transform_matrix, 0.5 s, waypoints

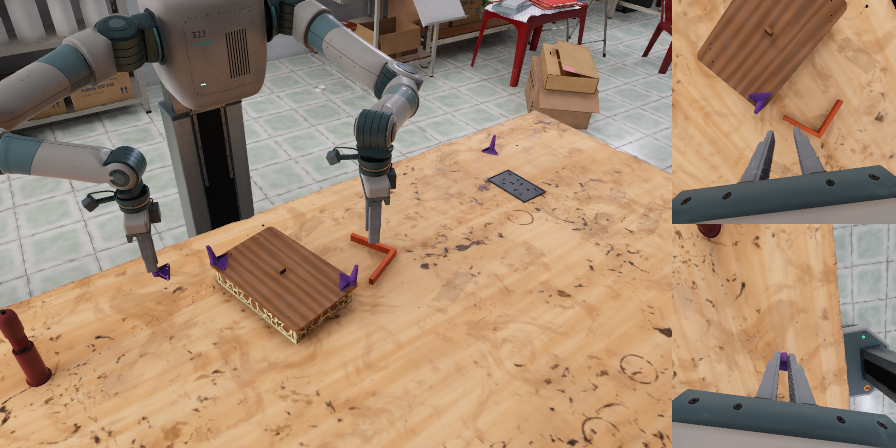R 456 -371 850, -1 0 -100, -95 33 0, 14. L 718 64 924, 1 2 -100, -88 47 0, 34. Base. Camera 1458 -526 1684, -66 44 -62, 55 83 0
right matrix: -0.327 -0.945 -0.006 0.456 -0.945 0.327 -0.004 -0.371 0.005 0.004 -1.000 0.850; gripper: 0.014
left matrix: -0.470 -0.882 0.010 0.718 -0.882 0.470 0.016 0.064 -0.019 -0.002 -1.000 0.924; gripper: 0.034
base: 0.000 0.000 0.000

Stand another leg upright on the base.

right matrix: 0.281 -0.960 0.000 0.616 -0.960 -0.281 -0.009 -0.276 0.008 0.002 -1.000 0.881; gripper: 0.000
left matrix: -0.236 -0.972 -0.001 0.642 -0.972 0.236 0.010 0.249 -0.009 0.004 -1.000 0.912; gripper: 0.038
base: 0.000 0.000 -0.001
